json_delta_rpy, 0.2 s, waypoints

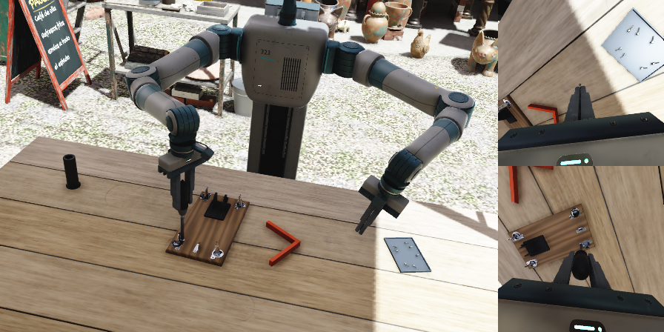R 743 -173 159, 0 0 -100, 84 -54 0, 33. L 619 346 80, -7 -25 -97, 41 88 -26, 2. Base. Camera 1760 149 982, -83 -12 -54, -19 98 8

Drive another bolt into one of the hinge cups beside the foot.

{"right": {"position": {"x": 0.2, "y": 0.3, "z": -5.6}, "rotation": {"roll": 0.3, "pitch": 0.2, "yaw": 0.0}, "grip": 0.18}, "left": {"position": {"x": -1.5, "y": -38.9, "z": 3.6}, "rotation": {"roll": -0.4, "pitch": 4.7, "yaw": 11.5}, "grip": 0.00}, "base": {"forward": 0.2, "left": -0.1, "turn_left": 0.0}}
